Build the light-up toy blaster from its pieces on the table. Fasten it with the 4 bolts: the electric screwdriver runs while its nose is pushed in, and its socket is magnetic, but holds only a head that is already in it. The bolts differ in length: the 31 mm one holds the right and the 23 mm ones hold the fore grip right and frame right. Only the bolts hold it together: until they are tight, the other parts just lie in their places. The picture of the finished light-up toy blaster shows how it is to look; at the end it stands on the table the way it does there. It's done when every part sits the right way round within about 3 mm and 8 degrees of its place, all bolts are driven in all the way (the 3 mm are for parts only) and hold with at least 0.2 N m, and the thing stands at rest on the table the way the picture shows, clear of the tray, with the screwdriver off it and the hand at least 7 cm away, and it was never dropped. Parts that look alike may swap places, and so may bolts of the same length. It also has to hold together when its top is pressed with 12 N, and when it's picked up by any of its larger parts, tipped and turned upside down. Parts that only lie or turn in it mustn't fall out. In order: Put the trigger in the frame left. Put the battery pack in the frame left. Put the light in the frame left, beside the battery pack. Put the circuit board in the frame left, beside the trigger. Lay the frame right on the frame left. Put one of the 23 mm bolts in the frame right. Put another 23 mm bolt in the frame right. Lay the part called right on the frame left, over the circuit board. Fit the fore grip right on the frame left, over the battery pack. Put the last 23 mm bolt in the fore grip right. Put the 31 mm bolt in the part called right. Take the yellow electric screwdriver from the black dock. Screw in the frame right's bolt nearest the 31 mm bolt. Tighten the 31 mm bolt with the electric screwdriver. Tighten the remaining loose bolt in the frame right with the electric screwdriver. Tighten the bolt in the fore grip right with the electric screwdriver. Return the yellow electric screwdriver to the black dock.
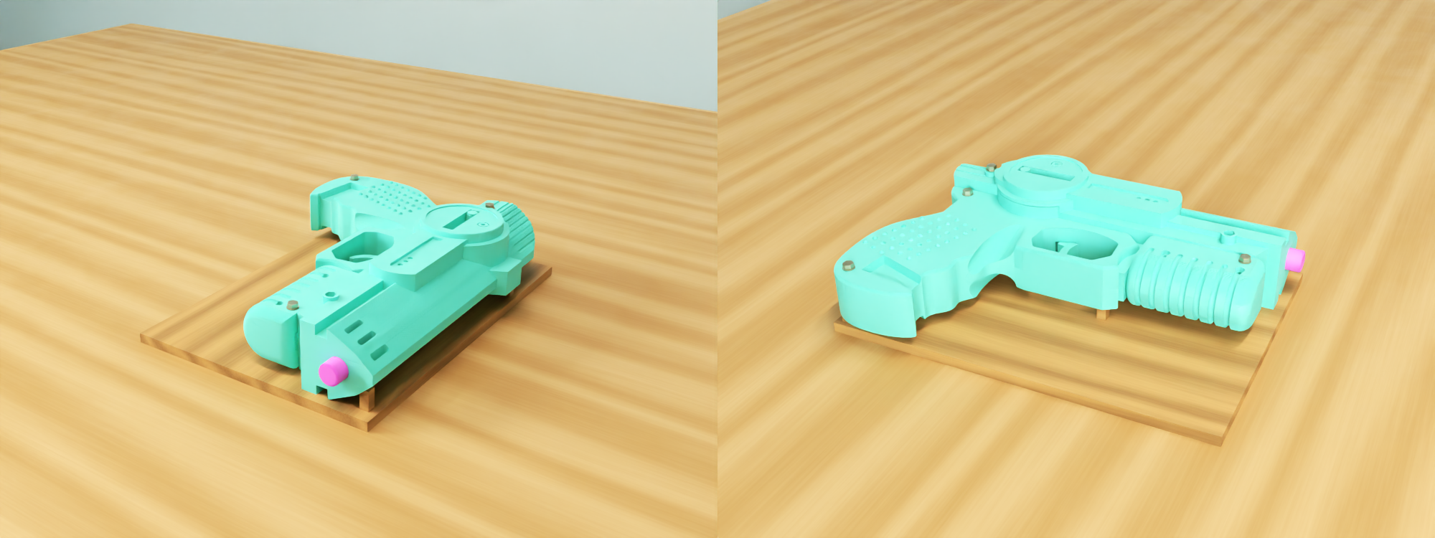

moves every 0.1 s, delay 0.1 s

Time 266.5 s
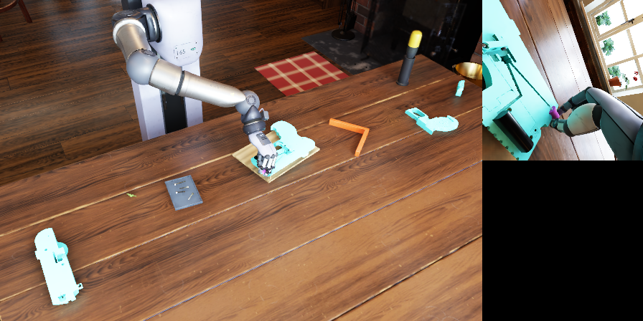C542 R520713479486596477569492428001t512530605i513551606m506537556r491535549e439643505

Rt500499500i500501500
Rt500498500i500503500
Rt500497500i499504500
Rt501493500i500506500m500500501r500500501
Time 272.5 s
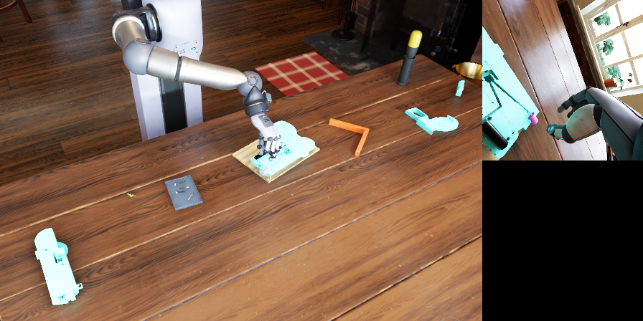C542 R521699480486596477568492427014t513521604i513558606m505536563r491534555e438636506

R491503492494511504500
R489504489492513504500
R488504488491514505500
R487505487491516506500
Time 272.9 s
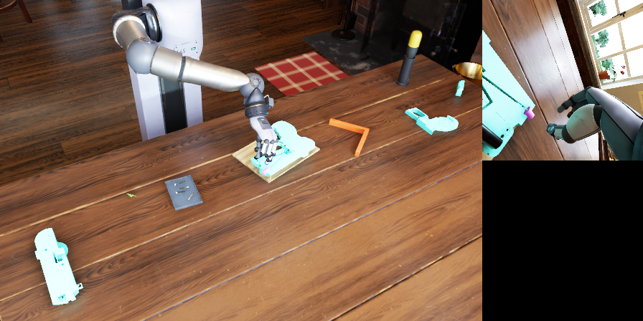C542 R518700477479594473559490420014t513521604i513558606m505536563r491534555e440635507

R487505487491516506500
R486506487491516506500e515509505
R486506486491516506500
R486507486491516507500
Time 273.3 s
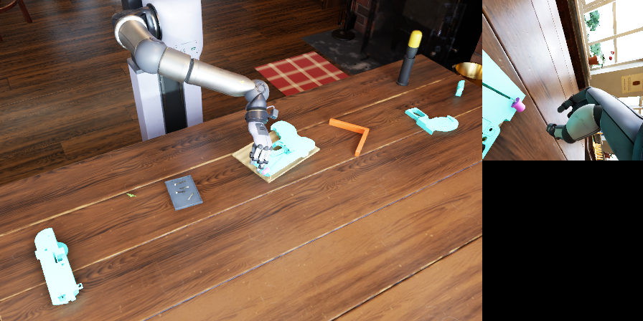C542 R512702471467589468544484412014t513521604i513558606m505536563r491534555e445637509

R487506487492515507500
R489506489493514507500
R490505491494512506500
R492506493495509504500
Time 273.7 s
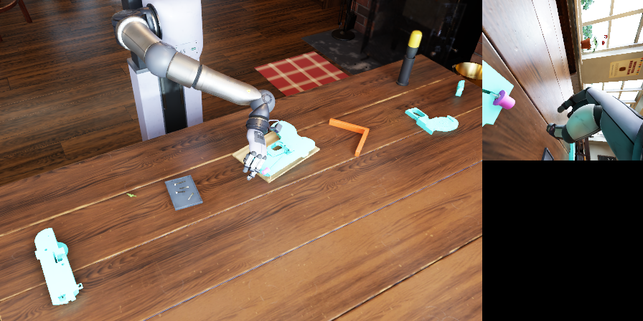C542 R507704466454582467528478406014t513521604i513558606m505536563r491534555e451641511

R495508496497506503500
R498508498
hold
hold
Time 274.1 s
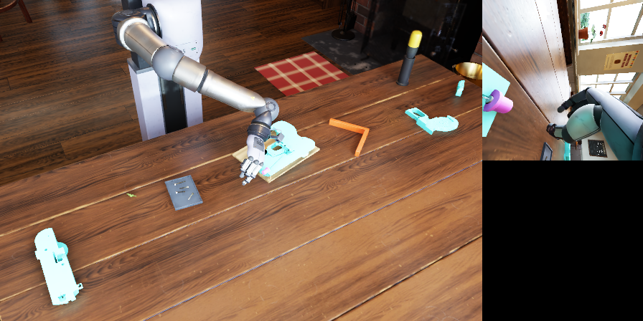C542 R505706464447579468520475405014t513521604i513558606m505536563r491534555e455644513

hold
hold
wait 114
R500497501
R501490502501499499500
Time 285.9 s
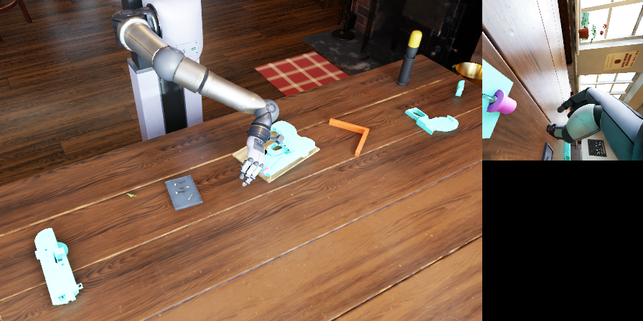C542 R504707464447579468520475405014t513521604i513558606m505536563r491534555e455645513

R503484503502497498500
R506483507504493497500e488488494
R509487510506489496500
R512493513508486494500
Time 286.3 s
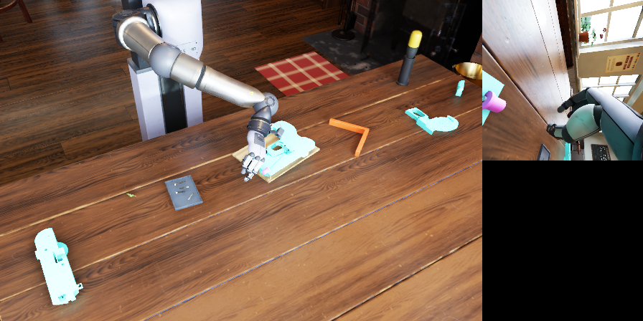C542 R506703465451581468525478406014t513521604i513558606m505536563r491534555e453641512

R513496515510485493500
R514497516511484494500
R514497515511484494500
R514497515510484494500
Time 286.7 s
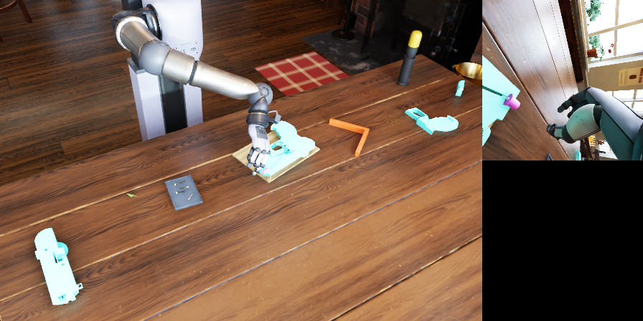C542 R512702470463588470541487410014t513521604i513558606m505536563r491534555e447638509

R513498515511485494500
R514498515511485495500
R513498513510486496500e490503495
R511498511508488497500
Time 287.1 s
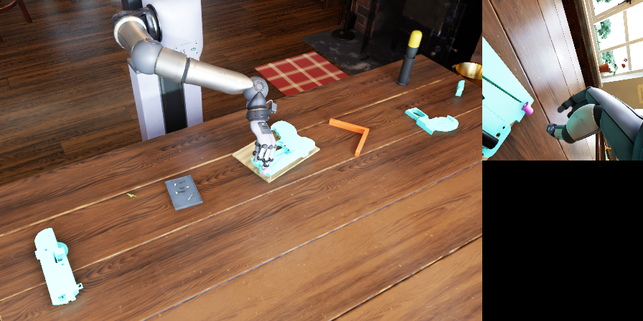C542 R517701476474594476557495418014t513521604i513558606m505536563r491534555e443636508

R508498509507490497500
R507498507505493498500
R505498505504495498500
R504498503502497499500
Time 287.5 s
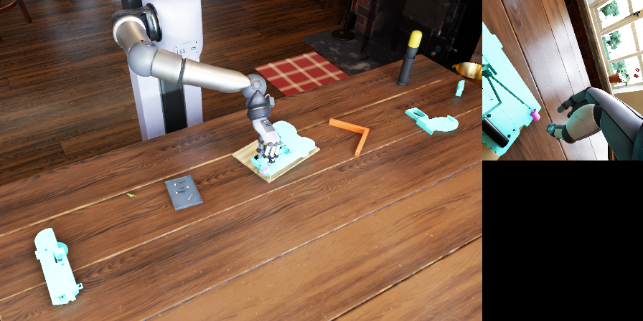C542 R520701479480596481566499425014t513521604i513558606m505536563r491534555e440637506

hold
hold
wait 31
R500500501
R498508502499500499500
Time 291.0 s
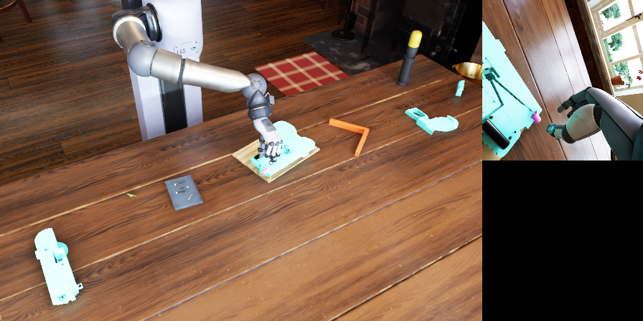C542 R521701479481596482567500426014t513521604i513558606m505536563r491534555e440637506

R497518502497499497500
R496524502496499496500
R497523501496499496500
R497518500497500497500
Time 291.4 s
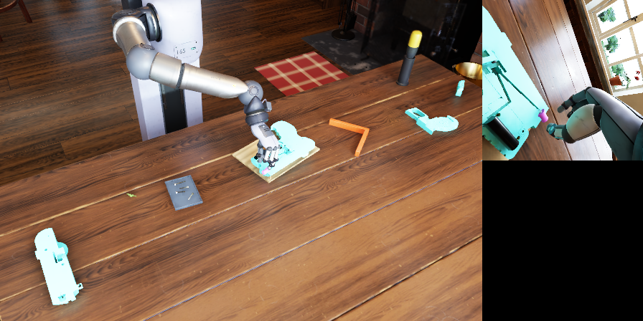C542 R520707479484596479568495427014t513521604i513558606m505536563r491534555e439639506

R498514499498500498500e498511498
R499511499
R500508499
R500505500
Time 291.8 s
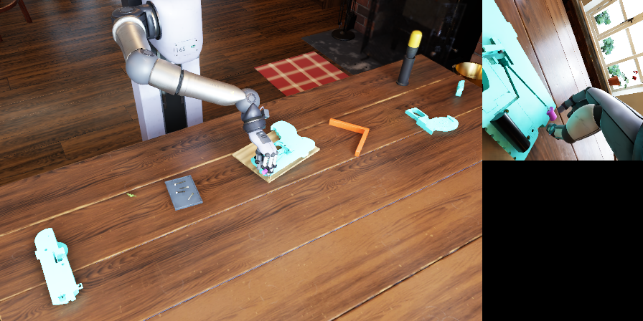C542 R520712479486596477568492427014t513521604i513558606m505536563r491534555e438643505

hold
hold
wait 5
Rt500504500i500494499
hold
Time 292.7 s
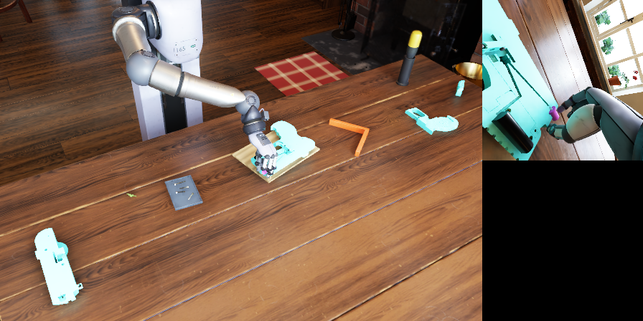C542 R520713478486596477568492427014t513521604i513558606m505536563r491534555e439643505

Rt500504500i500494500
Rt500504500i500496500
Ri500496500
Rt499504500i500495500
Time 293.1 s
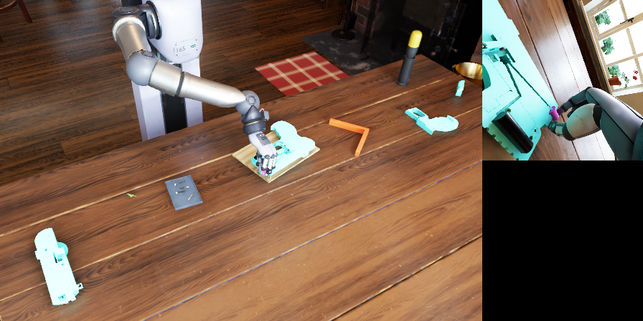C542 R520713478486596477568492427005t513526604i513551605m505536563r491534555e439643505

Rt499504500i500497500
Rt499501500i500499500
Rt501503499i501494498m500500499r500500499
Rt501505498i501493497m500500497r500500497
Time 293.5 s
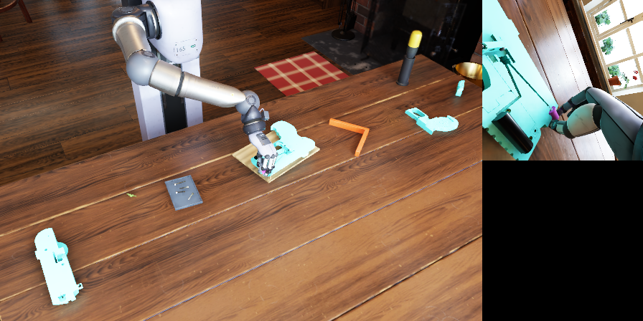C542 R520713478486596477568492427003t512528605i513550606m505536563r491534555e439643505

Rt501506498i501492497
Ri501493498m500500497r500500498
Rm500500497r500500498
Rr500500498
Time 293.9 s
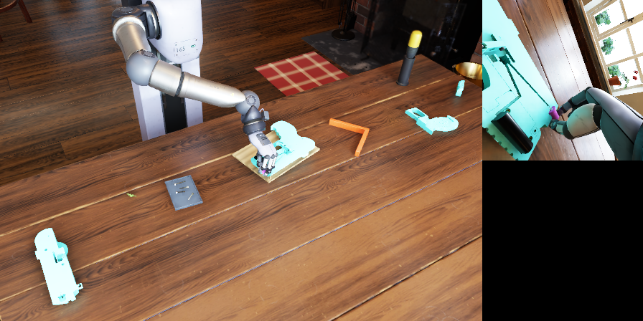C542 R520713478486596477568492427002t513528604i513549605m505537559r491534552e439643505

Rm500500497
Rr500501498
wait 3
R500499501501500502500
R501499501503500503500
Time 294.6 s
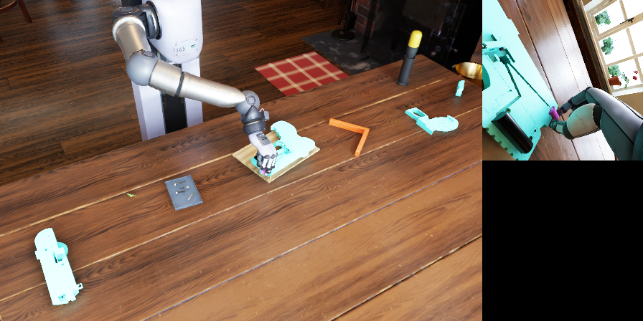C542 R520713478486596477568492427002t513528604i513549606m505537556r491535549e439643505

R501500500506500505500
R501500500507500506500
R501500500506500506500
R501499501505499504500
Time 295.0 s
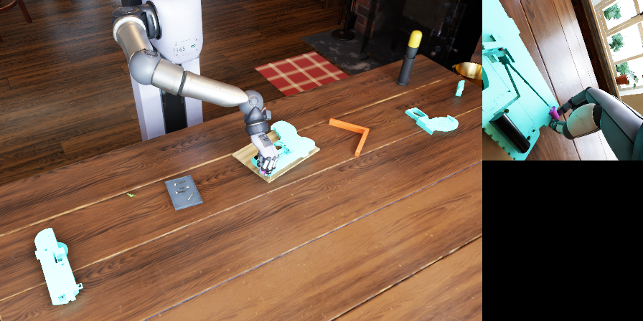C542 R520713478480597483568501427002t513528604i513549606m505537556r491535549e440643506

hold
R500499501501500501500
hold
hold
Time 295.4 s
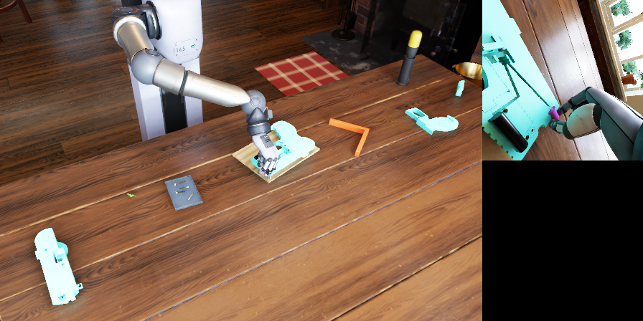C542 R520713478478597487568506427002t513528604i513549606m505537556r491535549e442643506

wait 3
Rt501504499i501495499
Rt500501500i500499500
Rt500499500i500501500
Rt500498500i500502500
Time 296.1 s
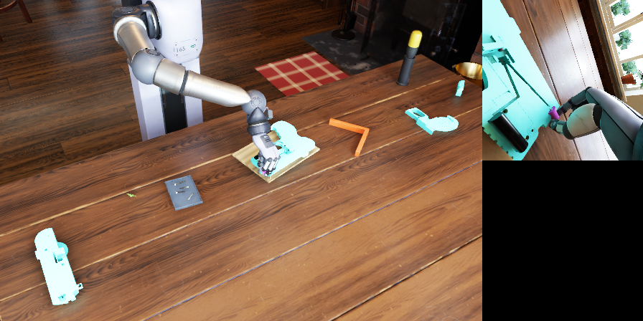C542 R520713478477596486568506427003t513528604i513550606m505537556r491535549e442643506

Rt500496500i500503500
Rt500495500i499505500
Ri499506499m500499502r500499503
Rt500497500m500499503r500499504
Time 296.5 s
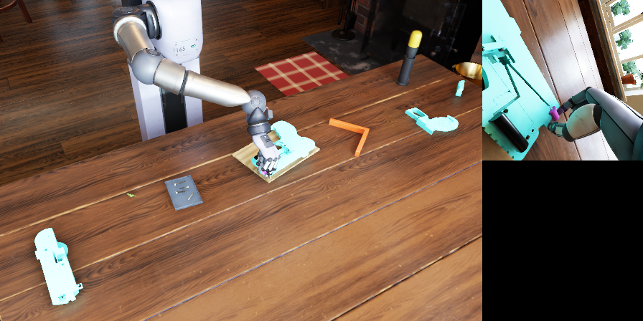C542 R520713479477596487568506427009t513523604i513554606m505537556r491535549e442643506

Rm500499503r500499504
Ri500501500m500500502r500500503
Rm500500502r500500502
Rm500500502
Rr500500501
